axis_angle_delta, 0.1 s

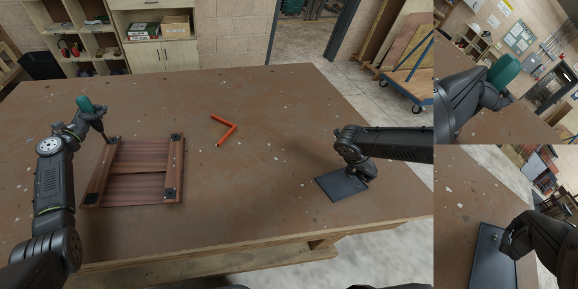R 425 -510 29, 0 1 -100, -22 -97 -1, 0, tips 14 34 91, 16 44 92, 6 36 62, -9 34 56, -18 33 50. L 700 296 184, 50 -87 -1, -86 -50 -9, 0, tips 12 -37 97, 18 -23 95, 6 -33 65, -8 -32 64, -19 -31 62. Base. Camera 129 -12 598, 65 -8 -76, -12 -99 0

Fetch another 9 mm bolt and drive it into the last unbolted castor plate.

right position: 0.3 -0.1 -0.1; rotation: -0.04 -0.01 1.00 13.0; thumb: 0.0 0.2 -0.2; index: 0.0 -0.4 -0.2; middle: 0.0 0.0 0.0; ring: 0.0 0.0 -0.1; little: 0.0 0.0 0.0
left position: 0.0 0.0 -0.5; rotation: -0.99 -0.14 0.00 0.9; thumb: 1.1 -1.9 -0.9; index: 0.4 1.9 -1.7; middle: 0.0 -0.1 -0.6; ring: 0.0 -0.2 -0.9; little: 0.1 -0.2 -1.2
base: 0.0 0.0 0.0
